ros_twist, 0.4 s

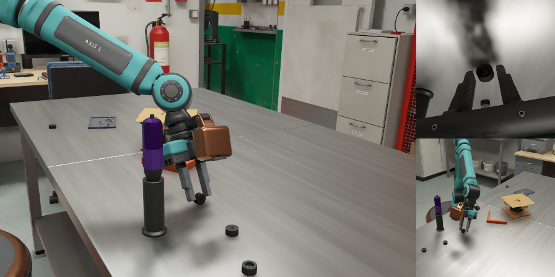R 599 -562 24, 6 -42 -90, 99 15 0, 33. Base. Camera 196 -1273 398, 49 82 -29, 86 -51 2

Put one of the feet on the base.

twist: {linear: {x: -0.001, y: 0.010, z: -0.004}, angular: {x: -0.68, y: -0.10, z: 0.01}}
gripper: {position: 0.033}
cmd_vel: {linear: {x: 0.000, y: 0.000}, angular: {z: 0.000}}
